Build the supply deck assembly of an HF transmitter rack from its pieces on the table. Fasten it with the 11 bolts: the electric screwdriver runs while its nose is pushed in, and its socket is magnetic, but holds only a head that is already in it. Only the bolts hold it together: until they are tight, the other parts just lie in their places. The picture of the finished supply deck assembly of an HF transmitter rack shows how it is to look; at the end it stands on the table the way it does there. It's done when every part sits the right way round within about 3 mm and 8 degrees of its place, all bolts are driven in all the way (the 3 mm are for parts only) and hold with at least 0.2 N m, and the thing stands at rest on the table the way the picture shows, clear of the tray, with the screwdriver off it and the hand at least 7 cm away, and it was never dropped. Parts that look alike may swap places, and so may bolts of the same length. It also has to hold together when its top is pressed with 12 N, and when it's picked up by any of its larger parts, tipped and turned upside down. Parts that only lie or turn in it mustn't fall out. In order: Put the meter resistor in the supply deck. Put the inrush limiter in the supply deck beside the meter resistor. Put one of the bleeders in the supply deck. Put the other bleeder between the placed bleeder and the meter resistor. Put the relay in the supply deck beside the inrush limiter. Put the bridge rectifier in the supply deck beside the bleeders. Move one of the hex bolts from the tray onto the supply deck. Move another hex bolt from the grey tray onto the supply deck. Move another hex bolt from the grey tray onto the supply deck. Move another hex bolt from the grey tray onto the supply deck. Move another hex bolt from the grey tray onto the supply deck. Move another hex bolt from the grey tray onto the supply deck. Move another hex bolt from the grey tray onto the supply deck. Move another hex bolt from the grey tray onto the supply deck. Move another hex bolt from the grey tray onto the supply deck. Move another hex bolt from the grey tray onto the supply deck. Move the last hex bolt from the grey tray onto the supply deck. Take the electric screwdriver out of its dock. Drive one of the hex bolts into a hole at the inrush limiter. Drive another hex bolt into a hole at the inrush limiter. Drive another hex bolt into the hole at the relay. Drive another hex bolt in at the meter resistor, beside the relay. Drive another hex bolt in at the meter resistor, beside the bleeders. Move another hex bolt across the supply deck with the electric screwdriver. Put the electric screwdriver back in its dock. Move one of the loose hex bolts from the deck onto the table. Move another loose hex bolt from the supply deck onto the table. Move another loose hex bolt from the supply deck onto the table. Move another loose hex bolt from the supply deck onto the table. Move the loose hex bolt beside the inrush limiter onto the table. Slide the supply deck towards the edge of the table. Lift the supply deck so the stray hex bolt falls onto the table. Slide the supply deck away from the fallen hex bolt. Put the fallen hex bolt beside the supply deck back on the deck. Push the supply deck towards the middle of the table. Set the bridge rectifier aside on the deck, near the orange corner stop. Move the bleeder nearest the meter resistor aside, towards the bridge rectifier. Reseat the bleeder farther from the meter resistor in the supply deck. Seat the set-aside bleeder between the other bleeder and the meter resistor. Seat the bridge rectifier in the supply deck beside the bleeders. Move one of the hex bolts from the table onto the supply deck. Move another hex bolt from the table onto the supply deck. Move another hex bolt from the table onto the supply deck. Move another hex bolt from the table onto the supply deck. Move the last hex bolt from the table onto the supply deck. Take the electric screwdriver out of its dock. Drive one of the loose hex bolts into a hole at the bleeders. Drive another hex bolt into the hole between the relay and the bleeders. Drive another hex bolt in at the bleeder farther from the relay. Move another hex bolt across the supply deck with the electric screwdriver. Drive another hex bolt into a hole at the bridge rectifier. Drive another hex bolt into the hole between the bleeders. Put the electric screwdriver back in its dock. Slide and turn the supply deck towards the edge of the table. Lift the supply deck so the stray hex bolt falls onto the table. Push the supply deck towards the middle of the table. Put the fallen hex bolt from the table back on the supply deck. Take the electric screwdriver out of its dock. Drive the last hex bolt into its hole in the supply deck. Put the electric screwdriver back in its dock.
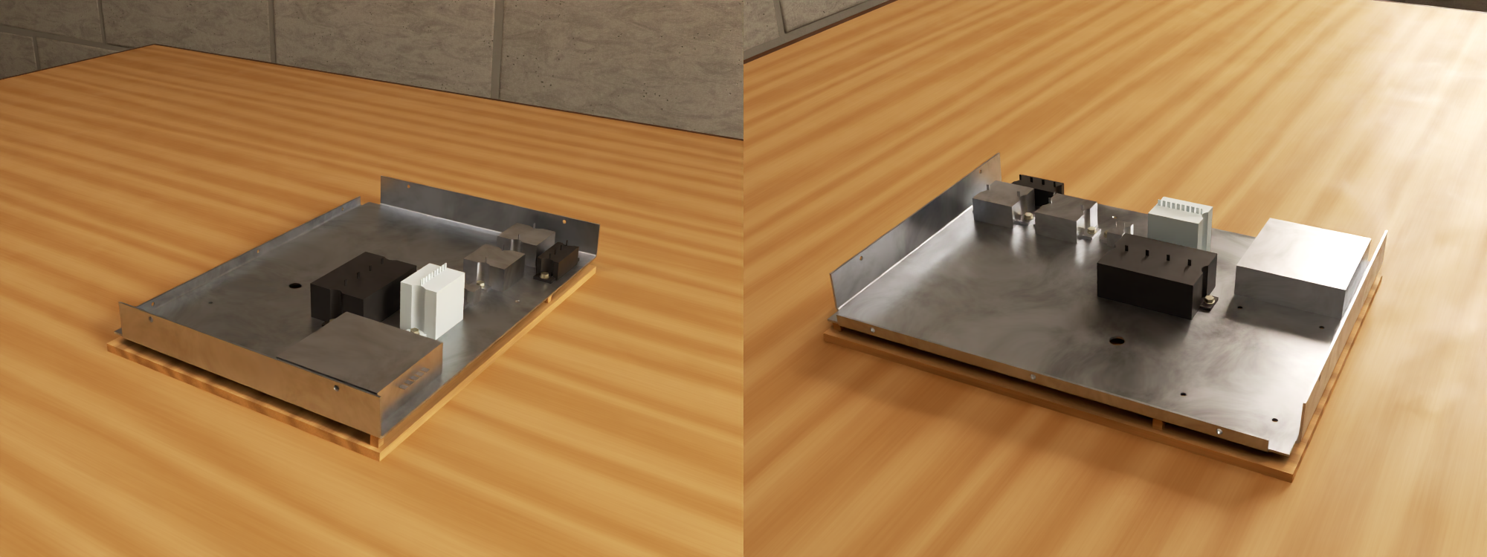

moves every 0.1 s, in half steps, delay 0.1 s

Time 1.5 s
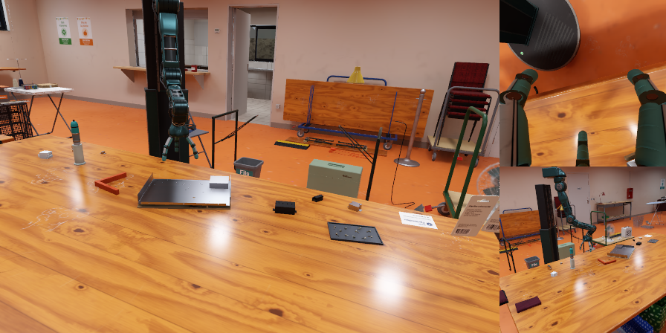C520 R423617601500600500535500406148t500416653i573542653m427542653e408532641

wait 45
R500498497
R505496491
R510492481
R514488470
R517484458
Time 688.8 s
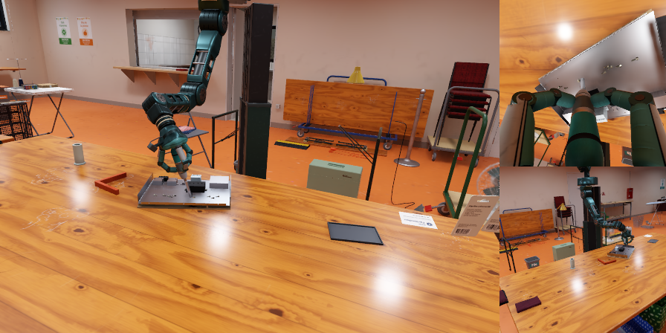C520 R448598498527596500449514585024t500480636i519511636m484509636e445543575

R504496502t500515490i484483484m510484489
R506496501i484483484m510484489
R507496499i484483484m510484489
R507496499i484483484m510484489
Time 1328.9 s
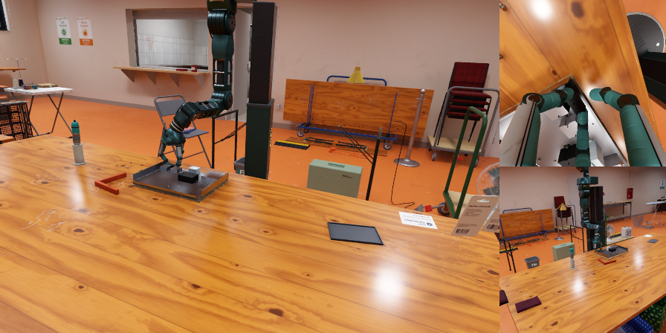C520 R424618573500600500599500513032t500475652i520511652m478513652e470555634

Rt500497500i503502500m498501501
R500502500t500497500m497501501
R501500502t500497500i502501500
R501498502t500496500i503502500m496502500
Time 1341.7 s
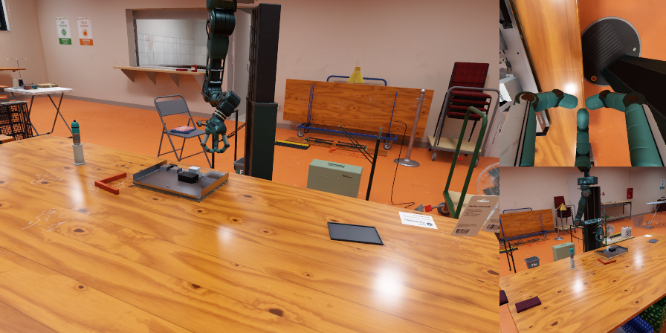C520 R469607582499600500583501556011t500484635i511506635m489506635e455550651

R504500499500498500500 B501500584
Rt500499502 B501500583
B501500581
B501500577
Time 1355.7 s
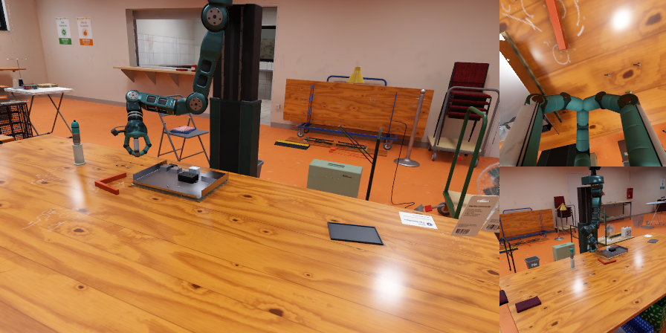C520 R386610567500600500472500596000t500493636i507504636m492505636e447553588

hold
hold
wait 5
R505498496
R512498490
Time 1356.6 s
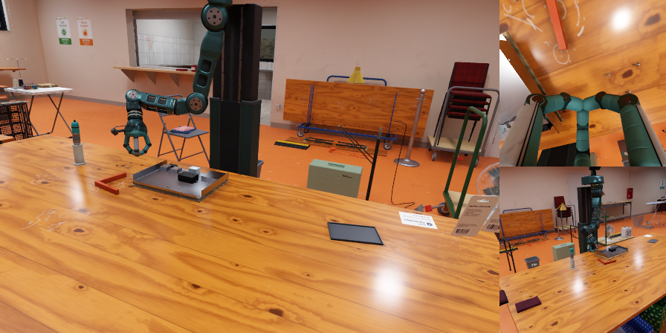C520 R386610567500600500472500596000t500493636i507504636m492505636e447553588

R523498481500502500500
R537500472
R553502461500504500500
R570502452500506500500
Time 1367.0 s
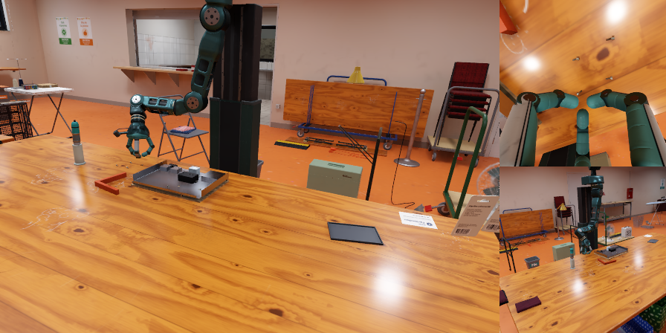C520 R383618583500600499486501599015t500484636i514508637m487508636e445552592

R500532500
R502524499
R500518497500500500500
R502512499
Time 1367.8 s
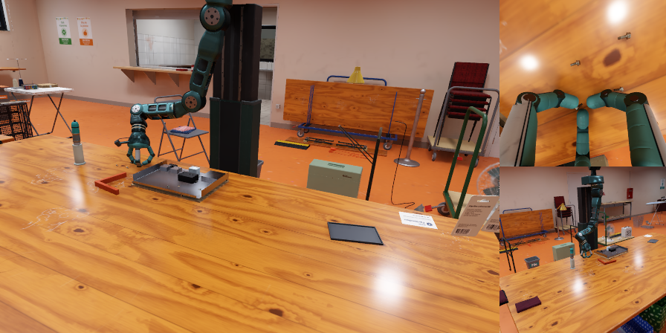C520 R383627583500600500484500599015t500484636i514508636m487508636e443552592

Ri496498500m504498500
R502504499499498498500t500504500i496498500m504498500
R502502499499498498500t500504501i496498501m504498501
R502502499500496500500t500504501i496498501
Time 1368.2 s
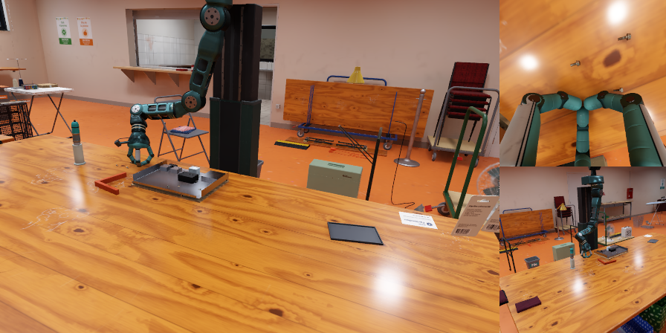C520 R383627583499600500483500598004t500489636i509505636m491505636e443552592

Rt500499500i496498500m499500500
Rt500501499i498499498m502499498
Rt500503497i496498496m504497496
Rt500505497i495497496m506496496
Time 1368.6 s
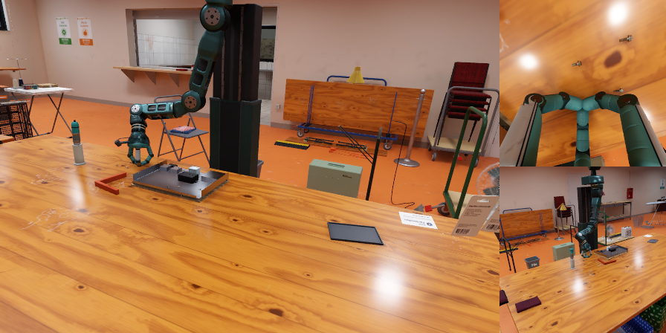C520 R382627583499600500481500598001t500491636i507504636m492505636e442552592

Rt500504498i496497497m505497497
hold
hold
hold
R502500499
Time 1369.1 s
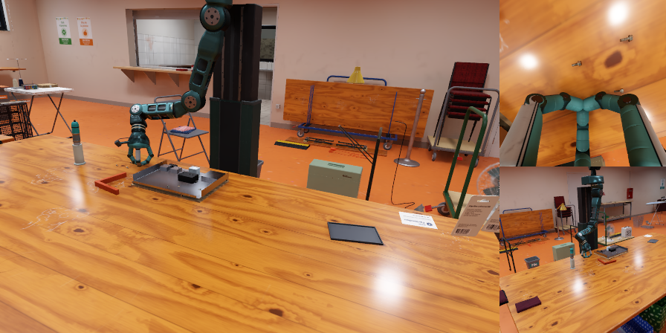C520 R383627583499600500481500598000t500492636i507504636m492505636e442552592

R503494500
R501488502
R500476500
R500466500
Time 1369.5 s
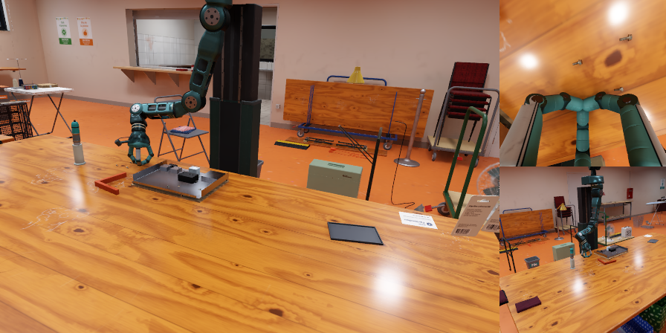C520 R383626583499600500481500598000t500492636i506504636m492504636e443552592

R501458502
R503454500
R502454499
R500460500502502499500
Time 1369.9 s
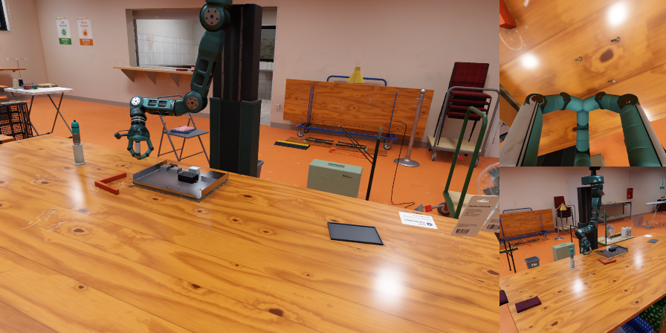C520 R383617583499600500481500598000t500492636i506504636m492504636e445552592

R498468501
R498478501
R498486501
hold
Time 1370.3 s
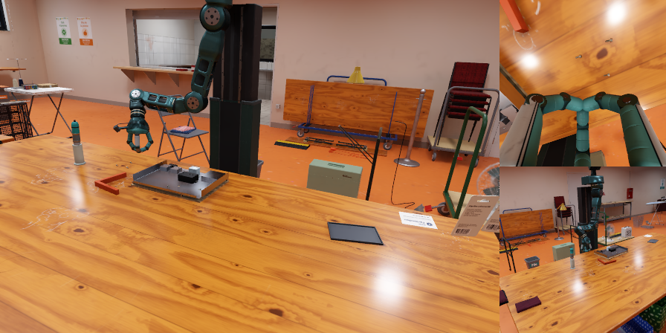C520 R383610583500600500482500598000t500492636i506504636m492504636e445553592

hold
hold
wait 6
R505500496
R511500491
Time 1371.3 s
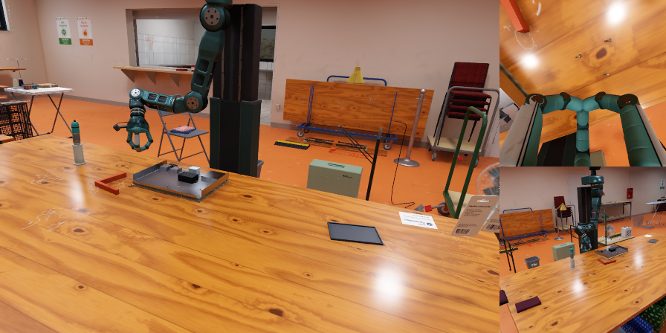C520 R383609583500600500482500598000t500492636i506504636m492504636e445552592

R522500479
R534500466
R550502451500502500500
R561504439
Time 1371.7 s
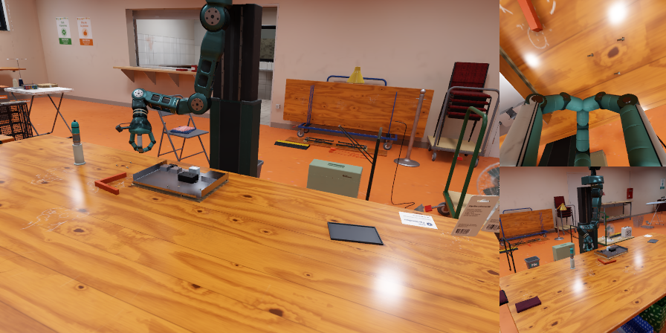C520 R388609578500600500482500598000t500492636i506504636m492504636e449554590

R567504431497502500500
R571500428497502500500
R573500429
R575502430500502500500
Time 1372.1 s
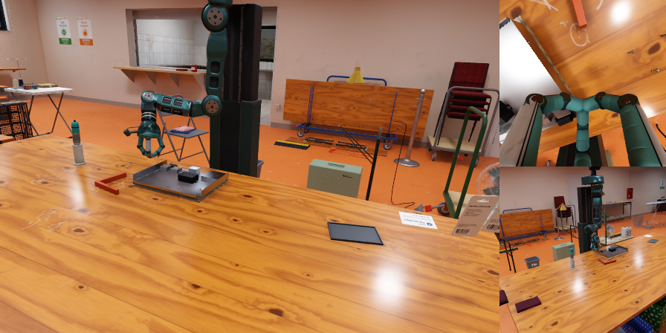C520 R403610563500600500484500599000t500492636i506504636m492504636e463555589

R576502432
R577500430497502500500
R577500430497504500500
R576502429
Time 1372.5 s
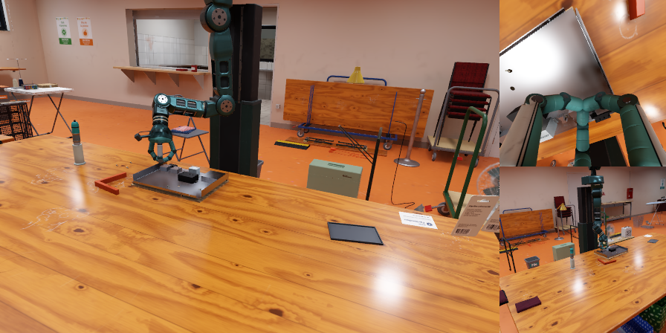C520 R419610549500600500485500599000t500492636i506504636m492504636e475555593

R575502427
R575500427499502498500
R573498429
R575496430497502500500
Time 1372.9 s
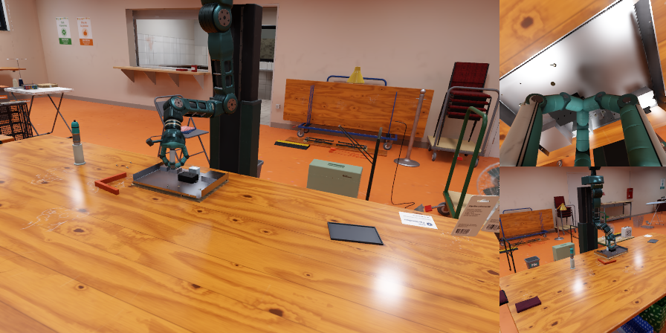C520 R434610534500600501487499599000t500492636i506504636m492504636e476554600

R572496433497502500500
R564502439
R553508445499502498500
R542514457
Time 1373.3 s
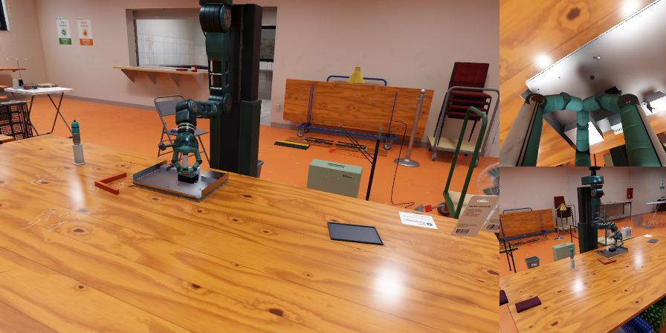C520 R449610520499600500488500599000t500492636i506504636m492504636e470554600

R530516470
R517518483
R506512492
hold
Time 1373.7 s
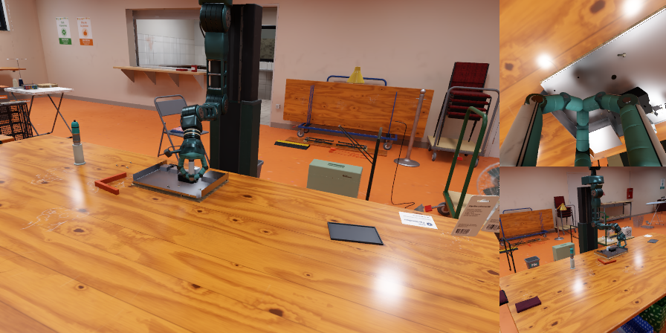C520 R454614515500600500489500599000t500492636i506504636m492504636e467555596

hold
R500500500
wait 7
R500502500
R499508498
R497516500
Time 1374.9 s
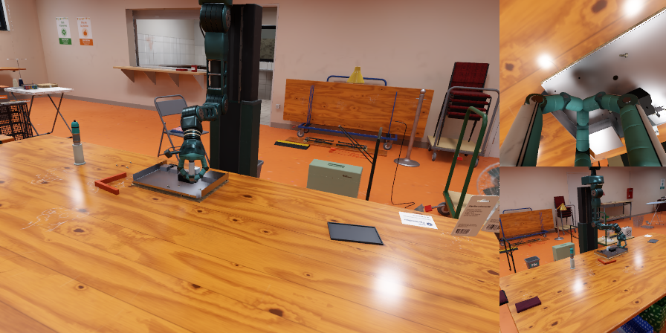C520 R454614514500600500488500599000t500492636i506504636m492504636e467555596

R497524500
R499528498
R500528497
R502526499
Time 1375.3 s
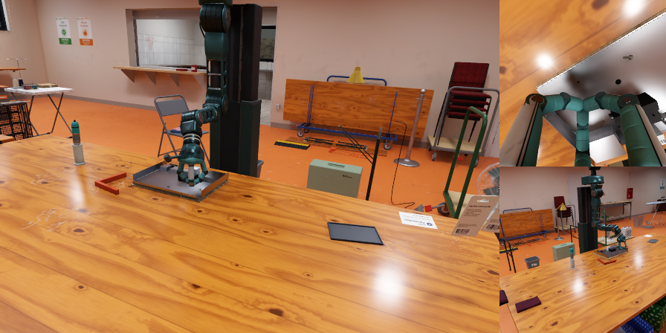C520 R454619514500600500488500599000t500492636i506504636m492504636e467555596

R502518499
R500510500
R500506500
Rt500501499i498499499m503498498
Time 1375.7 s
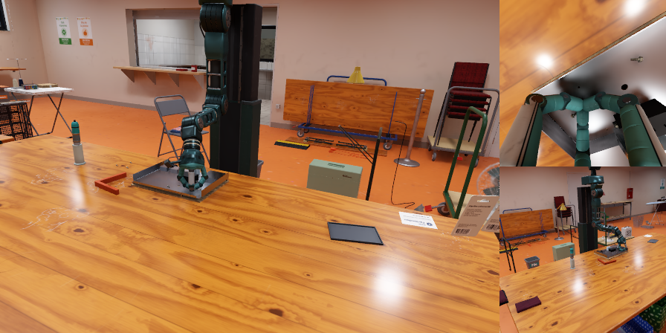C520 R454623514500600500488500599000t500492636i506504636m492504636e467555595

Rt500499500i501500500m501500500
Rt500494500i505503500m496503500
Rt500493500i507504500m494504500
Rm494504500
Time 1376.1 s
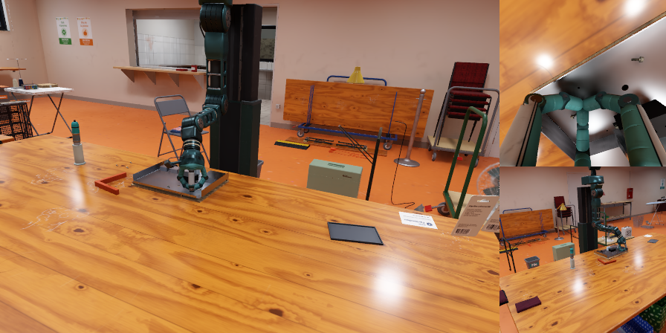C520 R454623514500600500488500599003t500490636i508505636m492505636e467555595

Ri503502501
hold
Rm500500501
hold
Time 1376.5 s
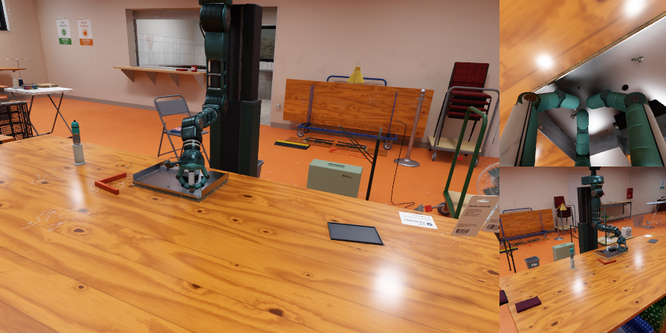C520 R454623514500600500488500599014t500485636i513508636m486508636e467555595

hold
hold
Ri501501500
hold
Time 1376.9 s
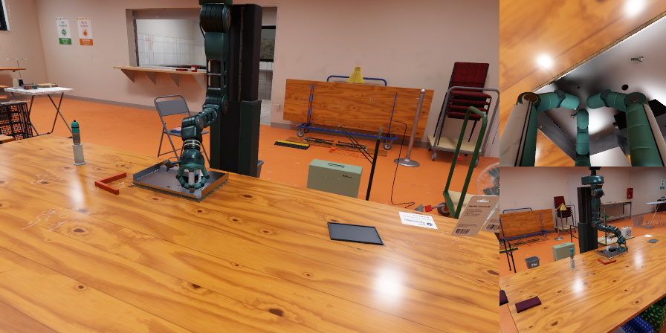C520 R454623514500600500488500599014t500485636i513508636m487508636e467555595

hold
hold
hold
Rm499500500
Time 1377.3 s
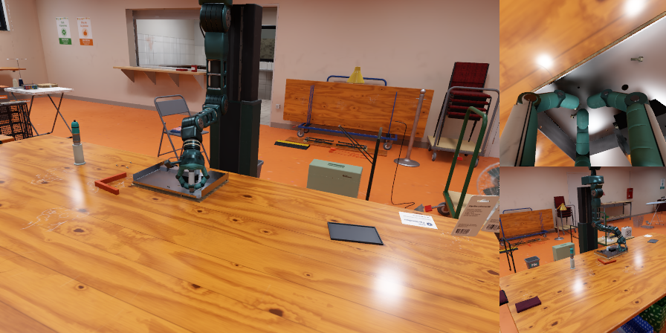C520 R454623514500600500488500599015t500485636i514508636m487508636e467555595

hold
hold
hold
Ri499500500
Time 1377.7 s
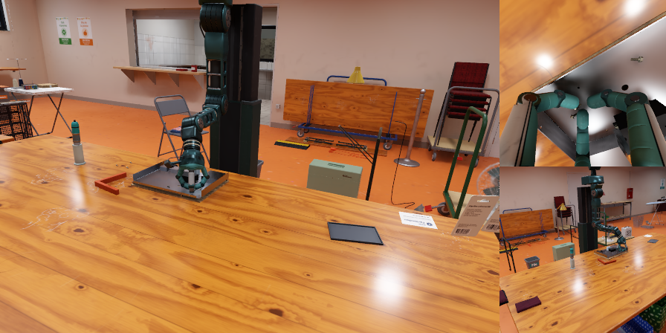C520 R454623514500600500488500599015t500485636i514508636m486508636e467555595

hold
hold
hold
hold
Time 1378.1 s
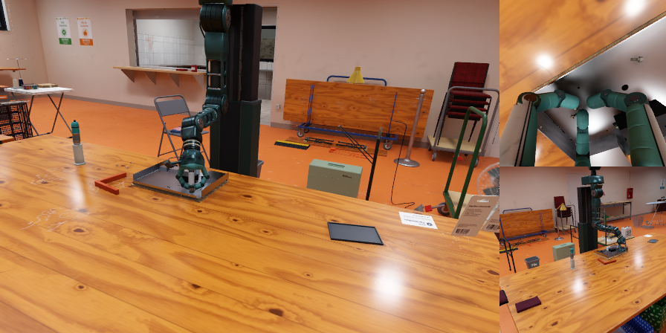C520 R454623514500600500488500599015t500485636i514508636m486508636e467555595

hold
hold
hold
hold
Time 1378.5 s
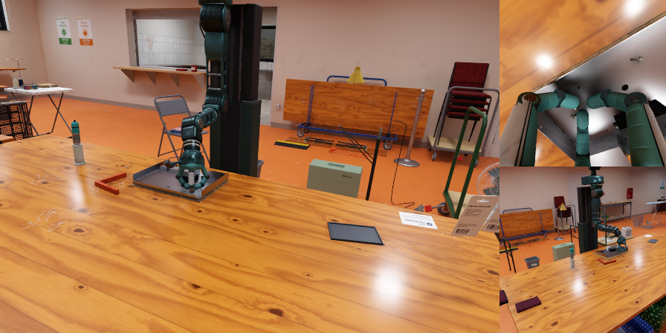C520 R454623514500600500488500599015t500485636i513508636m486508636e467555595

hold
Rm500500501
hold
hold
